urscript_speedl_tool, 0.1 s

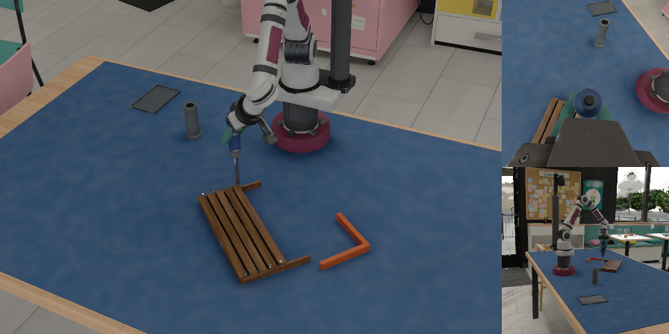R -102 953 1349, -34 81 47, 81 0 59, 30. Camera 1130, -3 61 79, 100 6 0

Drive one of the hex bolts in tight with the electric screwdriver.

speedl(in_tool([0.003, -0.004, 0.002, 0.40, 0.00, -0.48]), a=5)
rq_move(253)
